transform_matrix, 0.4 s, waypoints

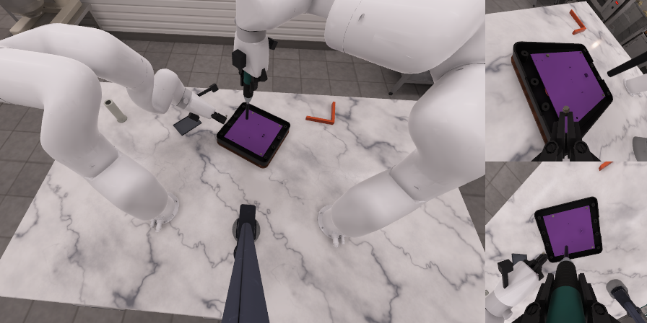R 417 26 324, 0 1 -100, -64 -77 0, 33. L 428 143 112, 0 -77 -64, -72 -44 54, 3. Camera -98 5 787, 44 4 -90, 8 -100 0
right matrix: 0.766 -0.643 -0.005 0.417 -0.643 -0.766 0.008 0.026 -0.009 -0.003 -1.000 0.324; gripper: 0.033
left matrix: 0.697 -0.717 0.002 0.428 -0.455 -0.444 -0.772 0.143 0.555 0.537 -0.635 0.112; gripper: 0.003

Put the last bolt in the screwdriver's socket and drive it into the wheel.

right matrix: 0.766 -0.643 -0.004 0.417 -0.643 -0.766 0.008 0.026 -0.009 -0.004 -1.000 0.325; gripper: 0.000
left matrix: 0.434 -0.901 0.005 0.427 -0.433 -0.214 -0.876 0.105 0.790 0.377 -0.483 0.112; gripper: 0.001
